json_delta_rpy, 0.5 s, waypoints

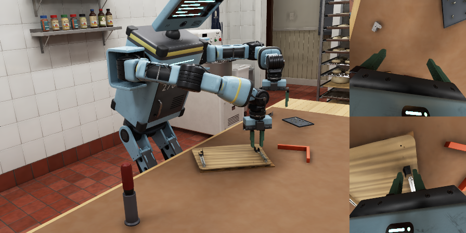R 546 9 809, -1 0 -100, 72 70 0, 27. L 484 300 910, 1 0 -100, 91 41 0, 110. Base. Camera 1176 -1210 1352, -64 71 -29, 75 65 -6

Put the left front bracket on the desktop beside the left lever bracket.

{"right": {"position": {"x": -0.2, "y": 0.0, "z": 1.6}, "rotation": {"roll": 0.0, "pitch": 0.1, "yaw": 0.0}}, "left": {"position": {"x": -92.9, "y": 168.8, "z": -45.4}}}
